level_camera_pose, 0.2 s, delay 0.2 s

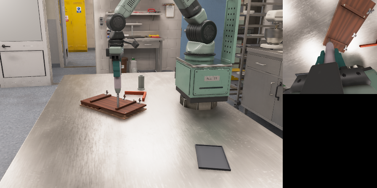R -108 239 1114, 1 100 0, 7 0 100, 32. Camera 443, 0 29 96, 100 0 0
R473560529501600500507500600032

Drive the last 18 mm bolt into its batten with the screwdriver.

R474559529499600498508502600000
